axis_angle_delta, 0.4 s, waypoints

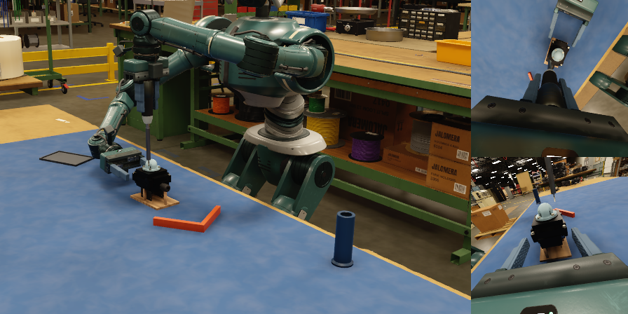R 457 3 823, -8 99 -13, 100 8 0, 84. L 477 85 1029, -1 -1 -100, -99 -17 1, 34. Base. Camera 1268 1432 1377, -60 -74 -30, -78 62 2

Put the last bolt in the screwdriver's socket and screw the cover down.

right position: -0.1 2.9 -0.4
left position: 0.3 1.3 -2.5; gripper: 0.0
base: 0.0 0.0 0.0
